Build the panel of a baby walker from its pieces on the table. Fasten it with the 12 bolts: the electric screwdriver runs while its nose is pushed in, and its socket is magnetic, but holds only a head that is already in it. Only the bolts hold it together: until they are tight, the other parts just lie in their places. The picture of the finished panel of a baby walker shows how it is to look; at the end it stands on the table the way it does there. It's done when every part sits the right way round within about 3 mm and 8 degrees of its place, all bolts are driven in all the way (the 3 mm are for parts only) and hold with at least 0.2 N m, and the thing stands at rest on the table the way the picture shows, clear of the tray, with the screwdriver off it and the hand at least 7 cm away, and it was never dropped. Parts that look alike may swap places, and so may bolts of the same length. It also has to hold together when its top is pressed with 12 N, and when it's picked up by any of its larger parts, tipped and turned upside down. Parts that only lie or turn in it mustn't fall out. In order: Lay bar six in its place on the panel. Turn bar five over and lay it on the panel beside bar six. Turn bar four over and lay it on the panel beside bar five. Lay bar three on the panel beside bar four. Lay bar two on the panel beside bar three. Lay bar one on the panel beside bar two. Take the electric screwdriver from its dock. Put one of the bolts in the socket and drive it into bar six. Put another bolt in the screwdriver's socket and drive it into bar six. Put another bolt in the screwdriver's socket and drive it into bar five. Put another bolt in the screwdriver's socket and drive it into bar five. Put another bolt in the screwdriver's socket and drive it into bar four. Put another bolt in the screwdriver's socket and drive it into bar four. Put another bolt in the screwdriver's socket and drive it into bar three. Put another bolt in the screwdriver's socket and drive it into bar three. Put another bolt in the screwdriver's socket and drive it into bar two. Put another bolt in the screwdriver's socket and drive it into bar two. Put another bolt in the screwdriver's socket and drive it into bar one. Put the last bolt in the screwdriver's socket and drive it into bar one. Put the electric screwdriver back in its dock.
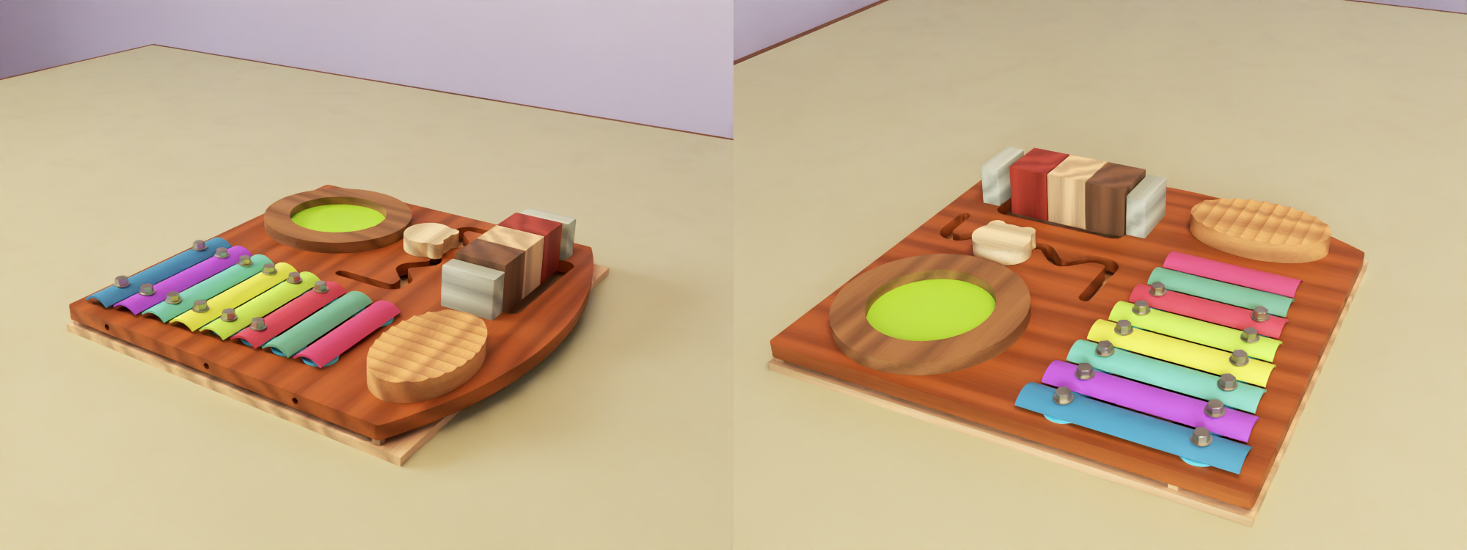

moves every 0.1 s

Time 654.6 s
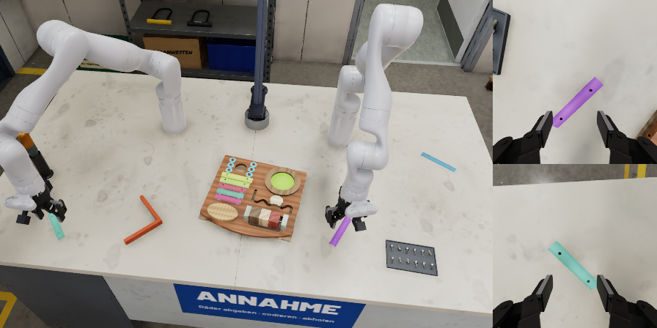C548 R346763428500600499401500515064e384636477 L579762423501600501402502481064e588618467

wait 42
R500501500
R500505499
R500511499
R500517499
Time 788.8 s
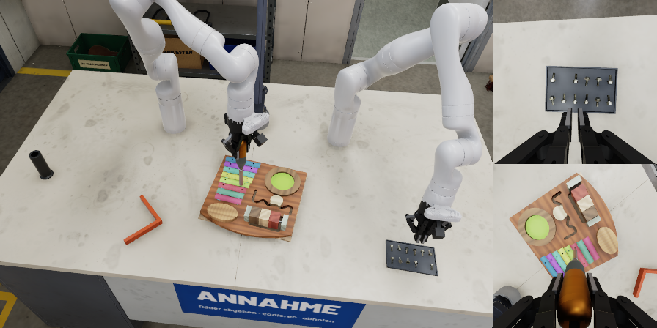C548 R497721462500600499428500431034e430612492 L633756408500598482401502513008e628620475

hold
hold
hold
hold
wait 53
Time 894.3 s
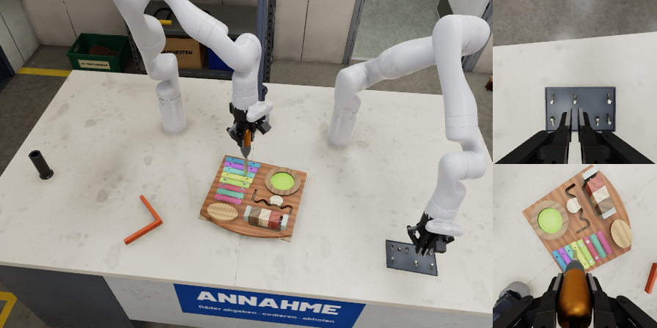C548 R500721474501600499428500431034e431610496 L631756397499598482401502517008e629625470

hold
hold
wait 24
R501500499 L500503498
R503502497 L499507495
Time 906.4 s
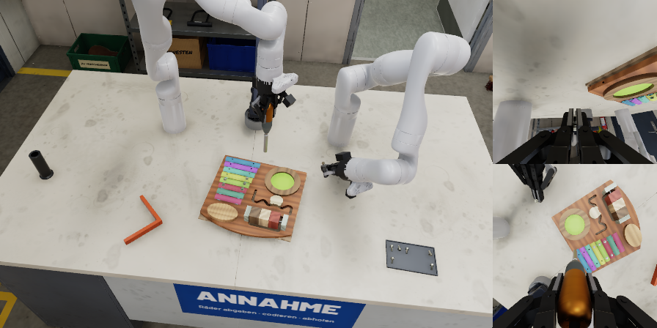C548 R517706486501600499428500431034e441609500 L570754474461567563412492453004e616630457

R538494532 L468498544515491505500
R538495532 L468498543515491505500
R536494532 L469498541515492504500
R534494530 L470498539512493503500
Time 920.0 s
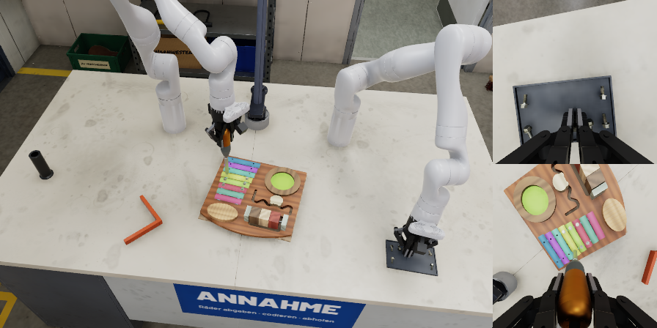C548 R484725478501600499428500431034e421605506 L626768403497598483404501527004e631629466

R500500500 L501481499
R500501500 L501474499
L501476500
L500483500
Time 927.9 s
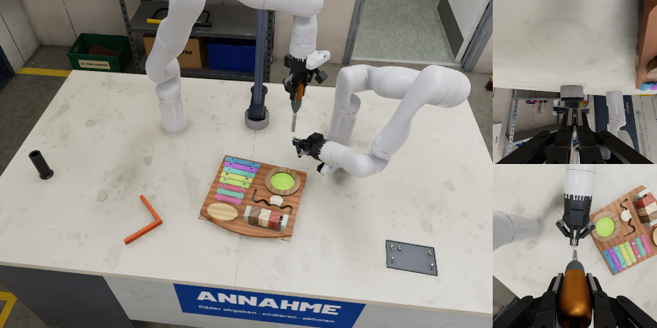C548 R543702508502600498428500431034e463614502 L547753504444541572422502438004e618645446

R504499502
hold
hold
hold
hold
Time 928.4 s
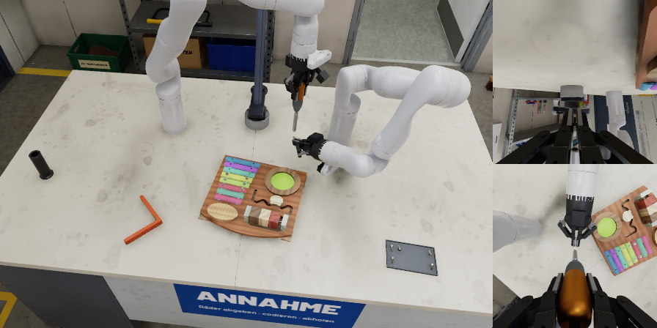C548 R543702509502600498428500430034e464614502 L547753504444541572422502438004e618645446

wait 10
R500501500
R501506499
R502510497
R501512497
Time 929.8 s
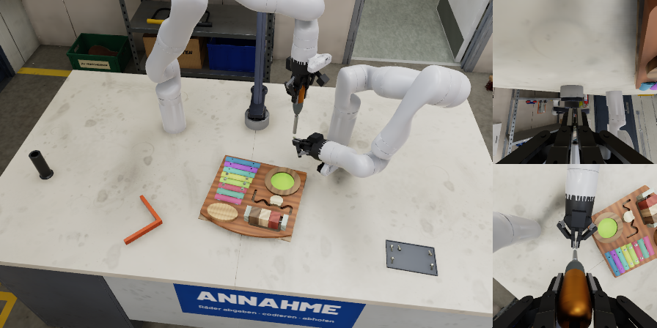C548 R543705508502600498428500431034e465615501 L547753504444541572422502438004e618645446

R501510499
R501508500
R500504500 L500499500
R500503500
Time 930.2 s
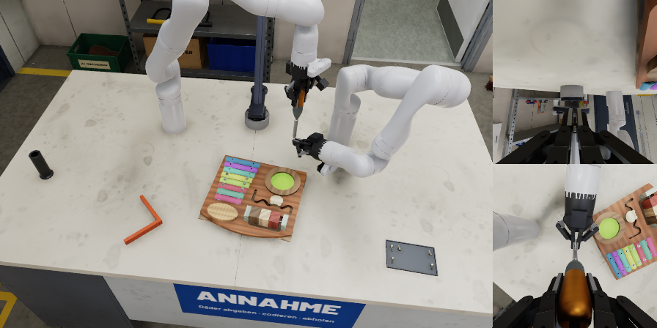C548 R544708508502600498428500430034e465615501 L547753504444541572422502438004e618645446

R500503500
R500503500
R500504501
R500505501
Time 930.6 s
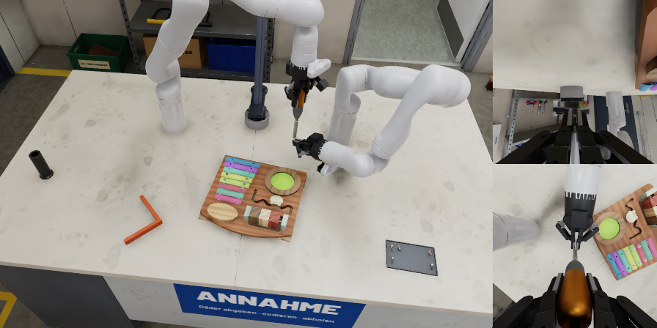C548 R544709508502600498428500431034e465615501 L547754504444542571422502438004e618645446

R499506501
R499506500
R499506500
hold
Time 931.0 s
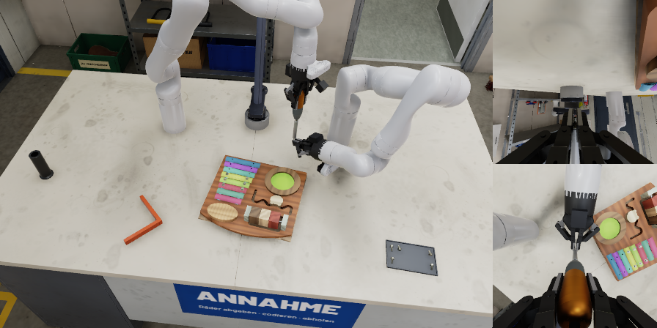C548 R544710508502600498428500430034e465616500 L547754504444542571422502438004e618645446

hold
hold
hold
hold
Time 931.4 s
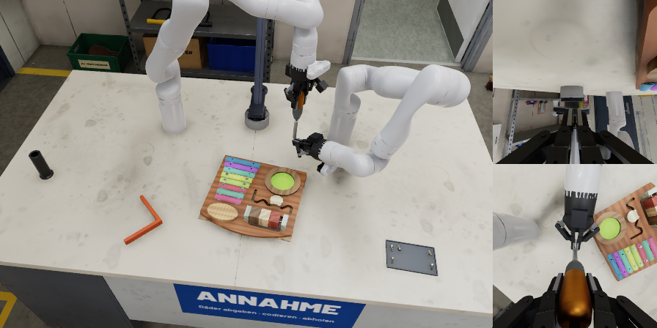C548 R544710508502600498428500430034e466616500 L547753504444542572422502438004e618645446

hold
hold
hold
hold
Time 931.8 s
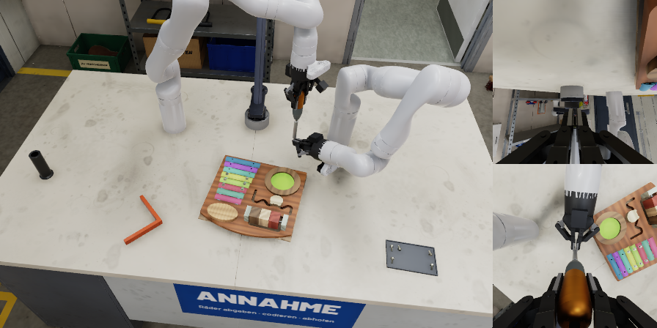C548 R544710508502600498428500430034e466616500 L547753504444542571422502438004e618645446

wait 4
R500502500
R500501500 L500499500500500500514
R500501500
hold
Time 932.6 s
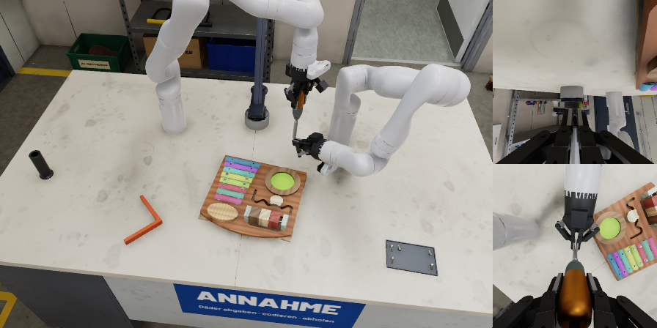C548 R544711508502600498428500430034e466616500 L547753504444542572422502438014e618645446

R500501500
hold
R500494500 L503499496
R498489500 L507497491500500500489
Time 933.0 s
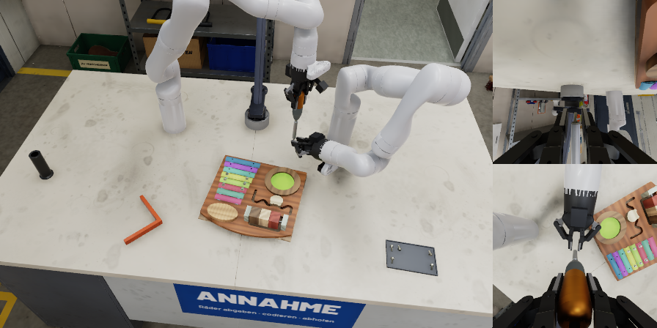C548 R544710508502600498428500430034e466616500 L548752503444542572422502438020e618644446

R488489495 L513494483501498499500
R475495490e475491499 L518492476501495496500
R463501485 L521495472502491493500
R458502484 L519499473502489490500
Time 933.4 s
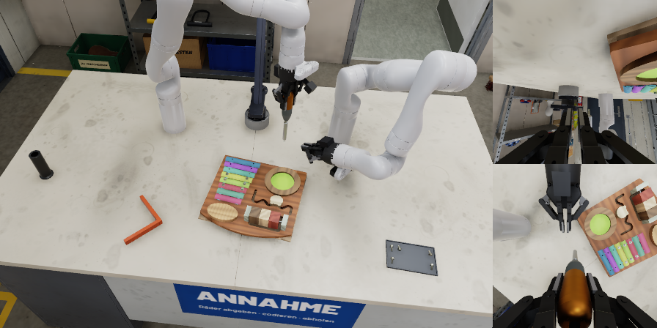C548 R534708504502600498428500430034e456612501 L554750495441544568427507432008e621638452

R456502483 L518502474503487489500
R455503484 L517502475503486488500
R455503484 L517503475503486488500
R455503483e464491512 L517503475503486488500
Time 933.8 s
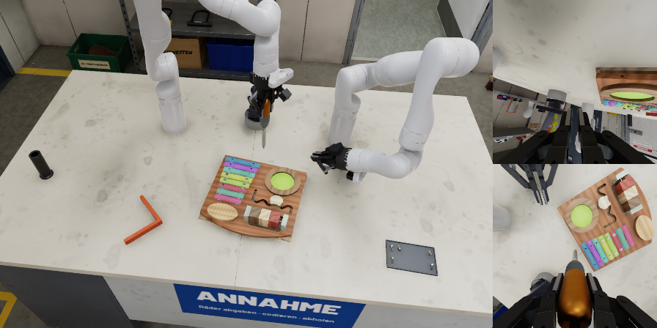C548 R513710496502600498428500430034e439606506 L563751483437553557447523419008e622632457

R455503483 L517503475502486488500
R455503483 L517503474502487488500
R456504484 L517502474502487488500
R456505483 L517503476503486488500
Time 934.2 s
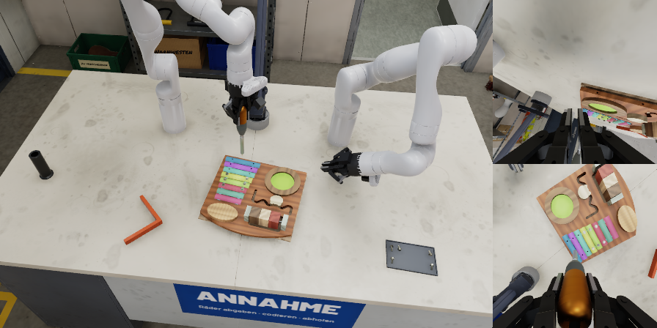C548 R494712489502600498428500430034e426602513 L571751472436562546469534411008e620627462

R462510486 L518503476503486488500
R471517489 L518503475502486489500
R484519494 L517502474502487489500
R493516497 L517503475503487488500
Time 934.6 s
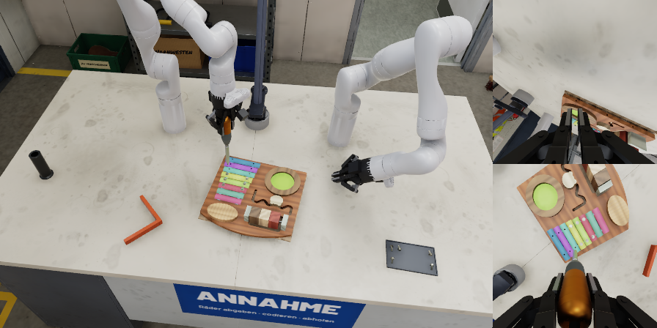C548 R484719485502600499428501431034e421602516 L578752462439571536494541409008e617624465

R499509500 L517502475503486488500
L518502475502486488500
L518502475502486488500
L518502474502487488500
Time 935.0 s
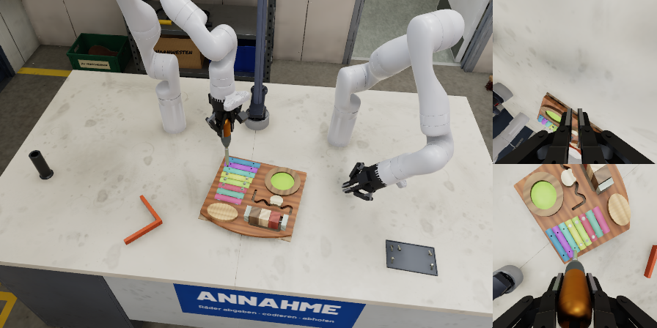C548 R484721485502600498428500430034e421602515 L586753452446580527520543412008e612621466

L519502474502487488500
L518503475503486488500
L518503476503486488500
L518503476502486488500
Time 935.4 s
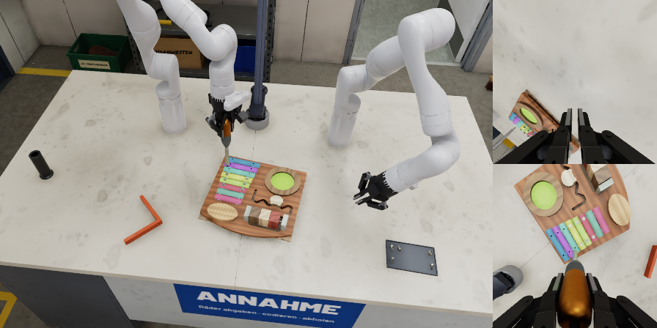C548 R484721485502600498428500430034e421602515 L593754441456587520544541420008e606620466

L518502475502487488500e487500497
L517502475503487488500
L518503475503486488500
L518503476502486488500
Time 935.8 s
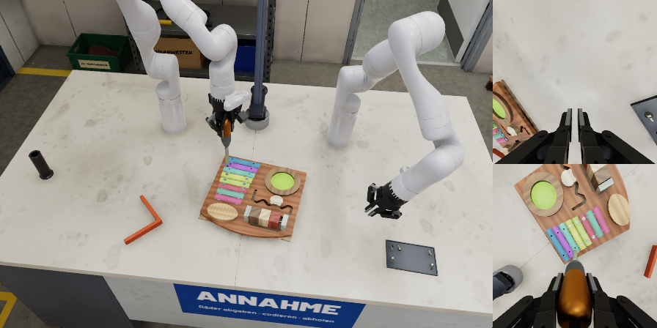C548 R484721485502600498428500430034e421602515 L601755431468593516566534433008e600621463

L519502476502487487500
L518502476503487488500
L518502475503486488500
L519502476503486488500
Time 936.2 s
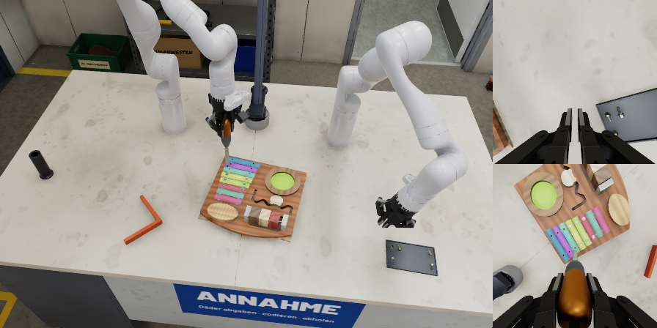C548 R484721485502600498428500430034e421602515 L609755420482597515583523450008e593625459

L518502475502487488500
L519503476502487488500
L518502476502487488500
L518502477502487488500
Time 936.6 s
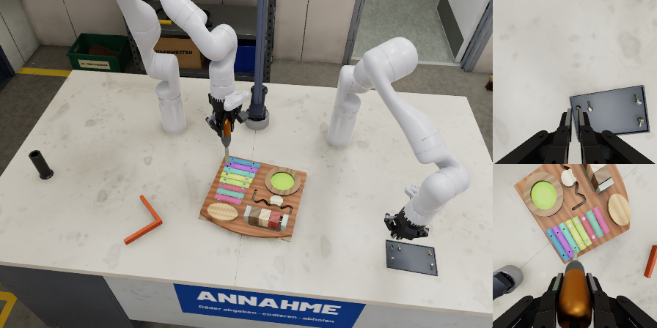C548 R484721485502600498428500430034e421602515 L617756410496599516594509468008e585632452

L514502481502489490500
L510502486502492493500
L506501492501496496500
hold
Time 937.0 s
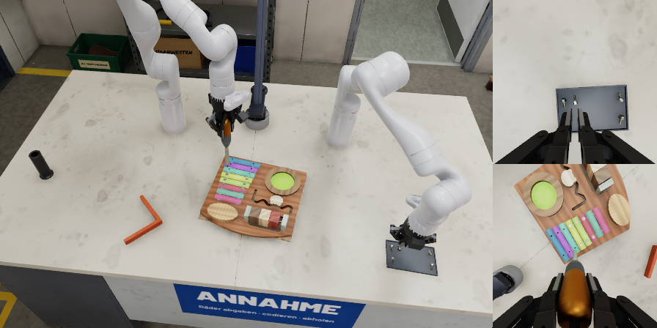C548 R484721485502600498428500430034e421602515 L620757405502598518597502478008e582638447

hold
hold
hold
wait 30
R502500499 L500502502
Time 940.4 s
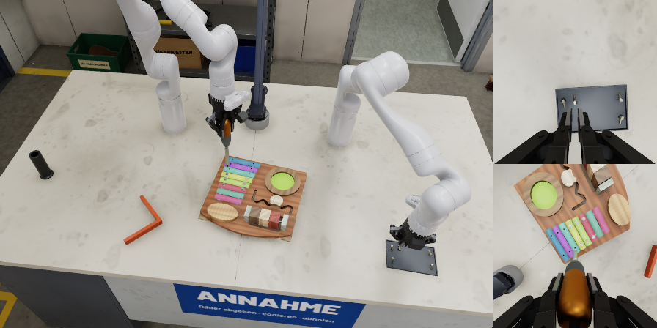C548 R484721485502600498428500430034e421602515 L620757405503598518597501478008e581638447

R503502497 L501506505
R503503497 L502512509
R502503498 L503517513
R502502500 L503518512
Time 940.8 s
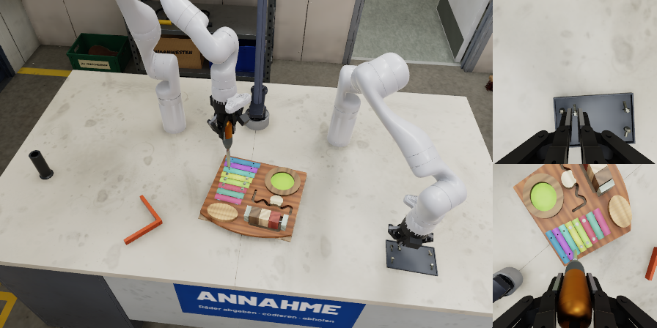C548 R485723484502600498428500430034e422603512 L621762409503598518597502478008e582639447

R500501500 L502516508
R500500500 L501512504
R500500499 L500510502
R500501500 L500507500
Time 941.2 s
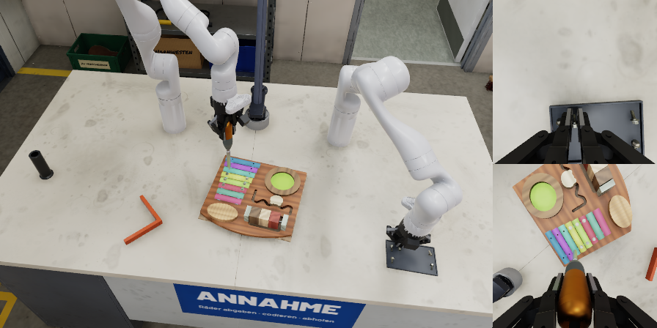C548 R485723484502600498428500430034e422603512 L621767411503598518597501478008e582640445

R500502500 L499506500500500500492
R499503500 L500503500
R499503500
R499503500 L500497500
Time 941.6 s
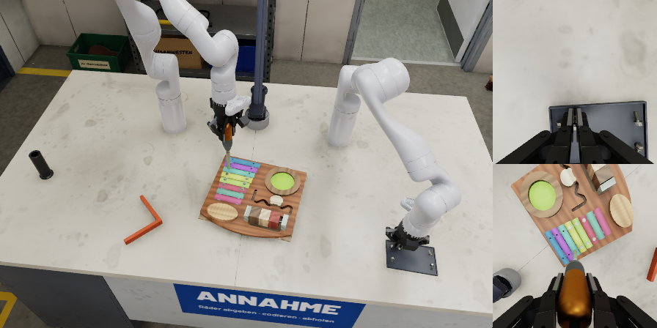C548 R485725484502600498428500430034e422603511 L621768411503598518597502478004e582641445

R500502500 L500492500
R500501500 L500483500
L500475500
R500501500 L500475500
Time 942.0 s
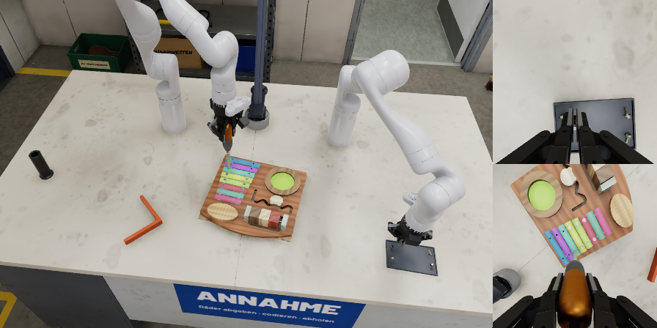C548 R485725484502600498428500430034e422604510 L621760411503598517597501478004e582637448

L500481499
L500490500
hold
hold
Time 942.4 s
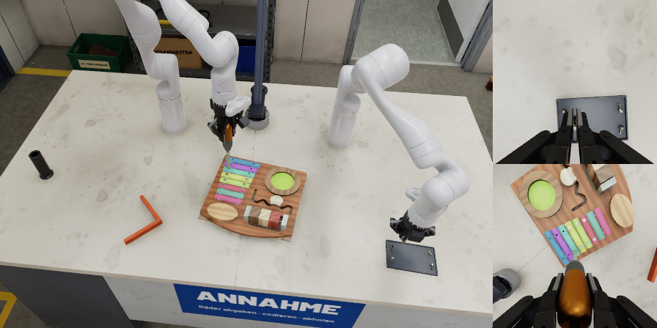C548 R485725484502600498428500430034e422604510 L621756411503598518597501478004e581635450

hold
hold
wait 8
R500503500e499502494 L497500503500502502500
R500505500 L494500507499504504500
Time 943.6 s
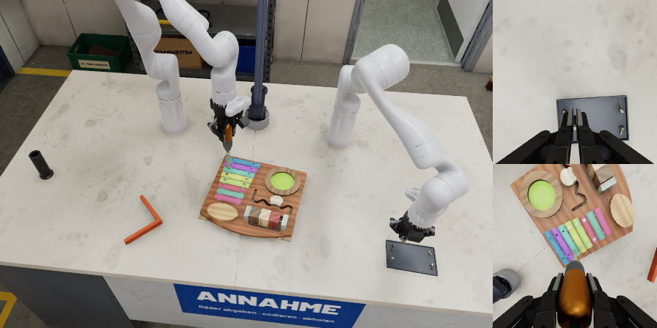C548 R485725484502600498428500430034e422604510 L621757411502598518597503476004e582635450

R500505500 L489499514498508506500
R500504500 L485498519498511509500
L481498522497513511500
L481498523497513512500
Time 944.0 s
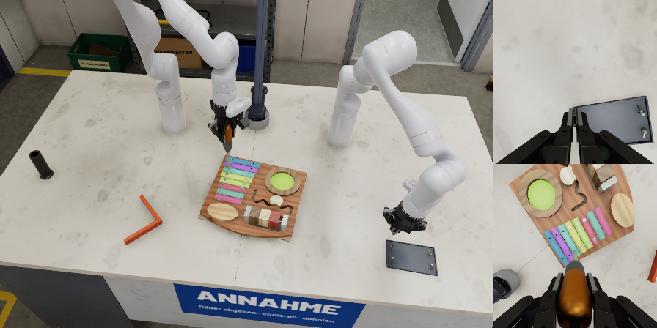C548 R485726484502600498428500430034e422604509 L615756419492599515592513462004e586628456

R499504500 L481498523497513512500
L481499524498513512500
L481499523498514512500
L481499522498514512500
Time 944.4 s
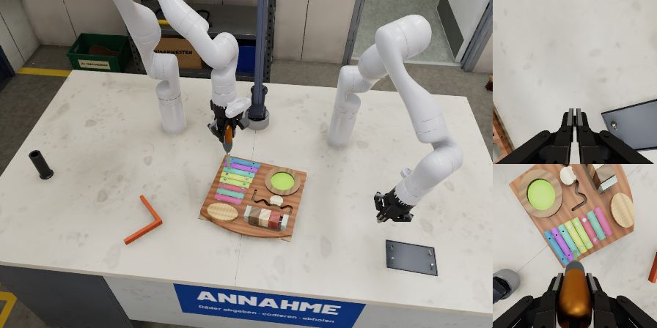C548 R485726484502600499428500430034e422604508 L607756428479597514579526444004e593622462

L482499522498513512500
R500504500 L482499523498513512500e523494509
L482499524497513512500
L482498523497514512500
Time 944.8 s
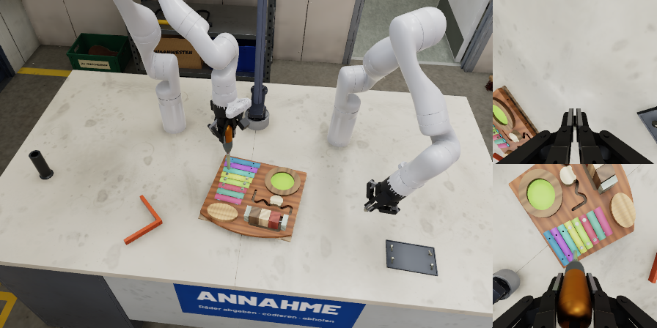C548 R485727484502600499428500430034e422604508 L599756438465592517561535429004e602619466

L482498523498514512500
L482499523498513512500
L481500524498513512500
R499504500 L481499523498513512500
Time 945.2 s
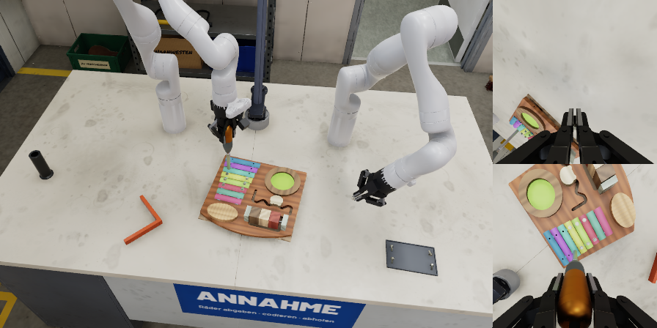C548 R485727484502600499428500430034e422604508 L592755448454586521538541417004e609619468

L482498523498514512500
L482498524498514512500
R500503501 L482499524497513512500
R500504501 L482499524498513512500
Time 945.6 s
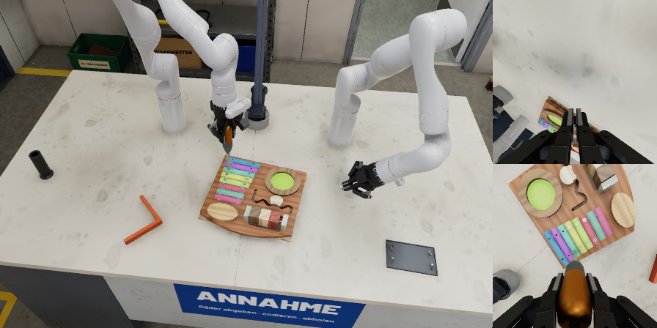C548 R485727484502600499428500430034e422604508 L584755457445578529513542410004e614621467

L482499524498514512500
L482498524498514512500
L482498524497513512500
L482498524497513512500
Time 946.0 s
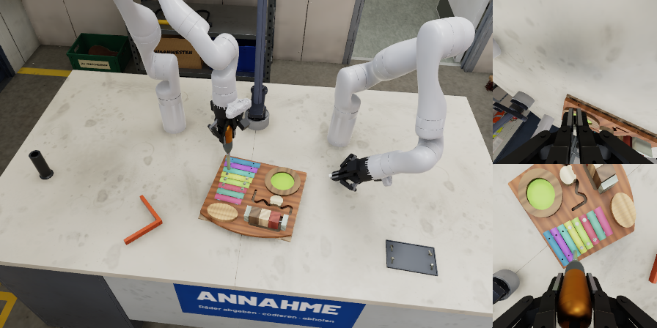C548 R485727484502600498428500430034e422604508 L576754467438569538488539409004e619624465

L481499524498513512500
L482499523498513511500
L482498523498514511500
L482497524498514512500
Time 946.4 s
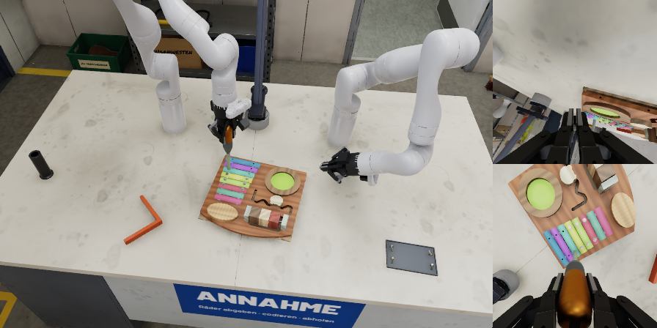C548 R485727484502600498428500430034e422604508 L568754477436560548464531412004e622629461

R499504500 L482498524498514512500
L482499524497513512500
L483499524497513511500
L483499524497513511500
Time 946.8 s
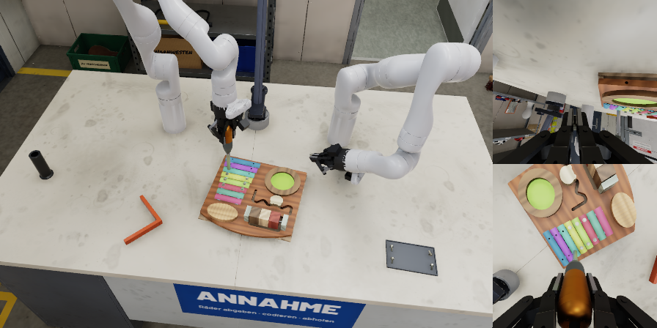C548 R485727484502600499428500430034e422604508 L561754487437551558442520421004e623635455

L482498524498514512500
L482498524498514512500
L482499525498512510500
L481499526498510508500
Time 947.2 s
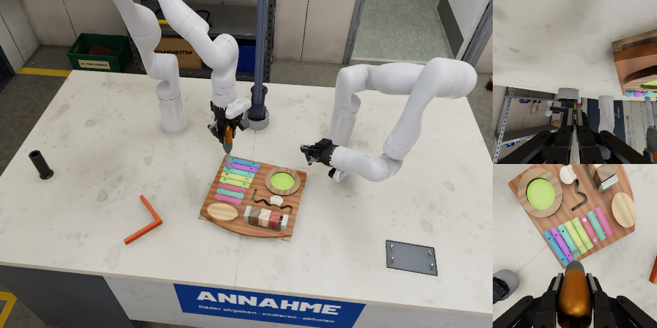C548 R485727484502600499428500430034e422604508 L554753496441544568427508432004e621642449

L483499522499506505500
L488499515499502502500
R500498500 L494499507
R500492501
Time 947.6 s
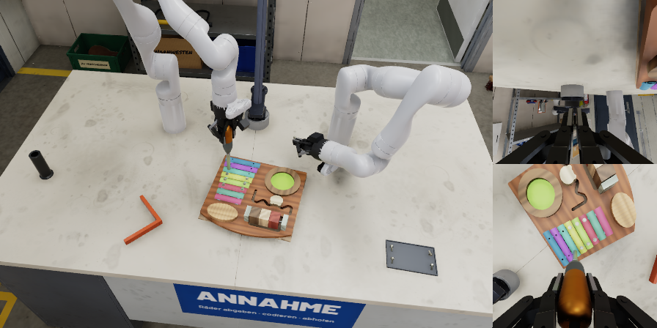C548 R485727484502600499428500430034e422604508 L547753504444541572422502438004e619645446

R499483501
R500473501
R504465501
R509463504
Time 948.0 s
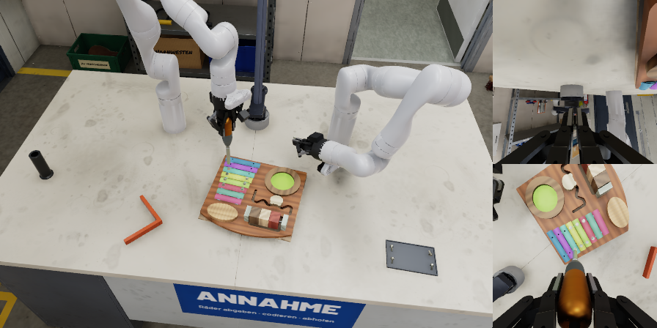C548 R485717484502600498428500431034e421602516 L547753504444541572422502438004e619645446

R522468509
R533477513
R541487516
R544492517
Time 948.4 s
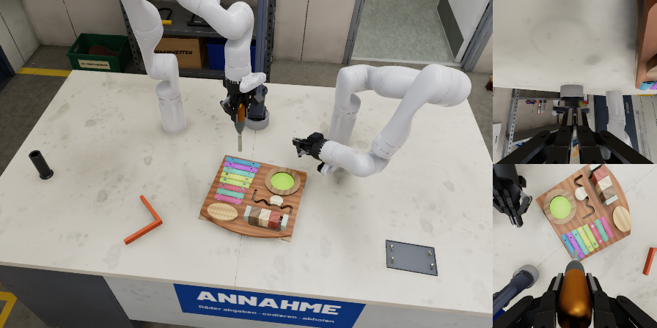C548 R497707489502600498428500431034e426602514 L547753504444542572422502438004e619645446

R545494519e527509476
R544494519
R543495519
R544494518
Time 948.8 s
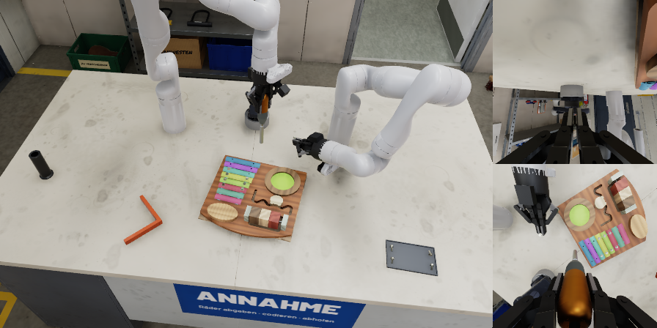C548 R516705497501600499428500431034e439606505 L547753504444542572422502438004e619645446

R543494518
R543494518
R541495517
R537495516
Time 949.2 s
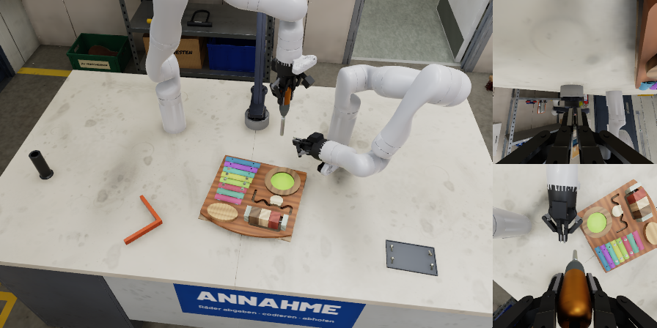C548 R534703505501600499428500431034e456611502 L547753504444541572422502438004e619645446

R528496512
R518498508
R509499503
hold
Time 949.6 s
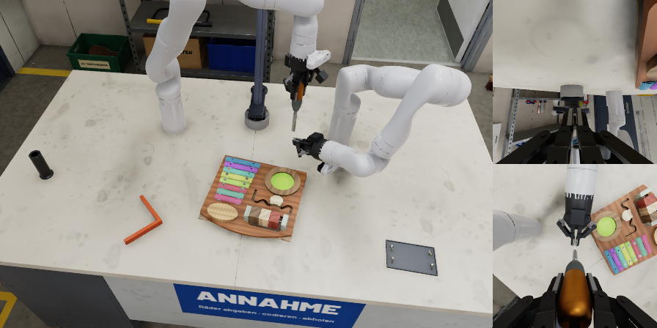C548 R543702509502600498428500430034e464614502 L547753504444541572422502438004e619645446

hold
hold
hold
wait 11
R500501500
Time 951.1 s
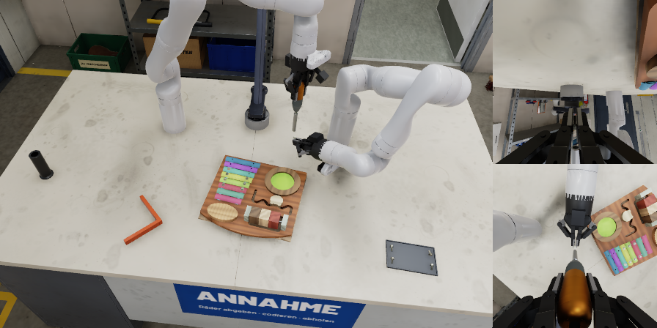C548 R543702509502600498428500430034e464614502 L547753504444541572422502438004e619645446

R502506499
R503511497e504505493
R502513497
R501511498
